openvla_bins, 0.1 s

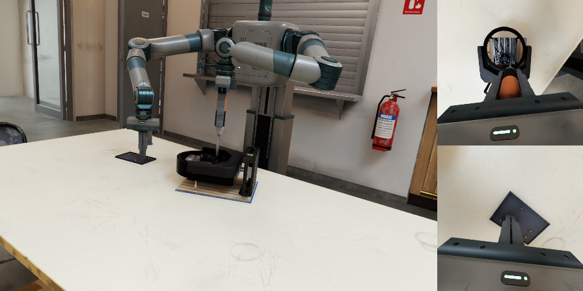R -327 45 1512, -8 96 26, -100 -7 -5, 2. L 5 -82 1252, -9 96 26, 8 -26 96, 35. Base. Camera 475, 8 -96 -26

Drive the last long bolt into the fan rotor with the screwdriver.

128 128 128 128 128 128 0 128 128 128 128 128 128 51 128 128 128
